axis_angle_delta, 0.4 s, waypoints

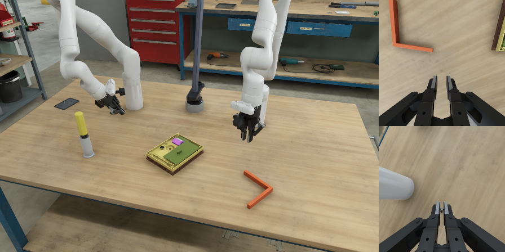R 260 -305 93, -47 30 -83, 84 43 -32, 6. L 401 312 150, 2 0 -100, -44 -90 -1, 18. Camera 1350 345 812, -80 -22 -55, -26 96 -1

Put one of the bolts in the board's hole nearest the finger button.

right position: 4.2 14.3 0.1; rotation: 0.77 0.28 0.57 20.5; gripper: 0.0
left position: 0.0 0.0 0.0; rotation: -0.90 0.42 0.12 0.3
